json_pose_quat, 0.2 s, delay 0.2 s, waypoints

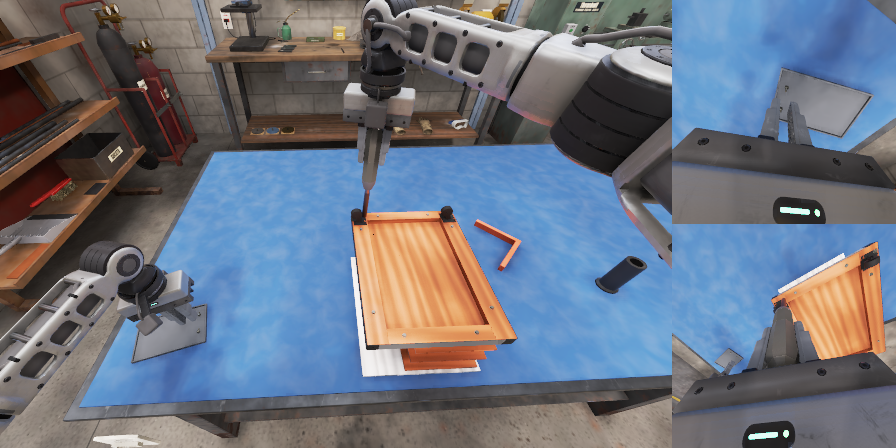R 576 -70 1095, 1 2 -100, -21 -98 -2, 29. L 385 320 822, 5 -13 -99, -31 94 -14, 12. Base. Head 0 45. Camera 121 0 1365, 71 0 -71, 0 -100 0
{"right": {"position": [0.576, -0.070, 1.095], "rotation": [0.009, -0.994, 0.107, -0.006], "gripper": 0.029}, "left": {"position": [0.385, 0.320, 0.822], "rotation": [0.014, -0.161, 0.984, -0.070], "gripper": 0.012}, "base": [0.000, 0.000, 0.000], "head": [-0.001, 0.785]}

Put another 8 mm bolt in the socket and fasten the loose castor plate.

{"right": {"position": [0.573, -0.069, 1.087], "rotation": [0.008, -0.994, 0.109, 0.006], "gripper": 0.000}, "base": [0.000, 0.000, -0.001], "head": [-0.003, 0.785]}
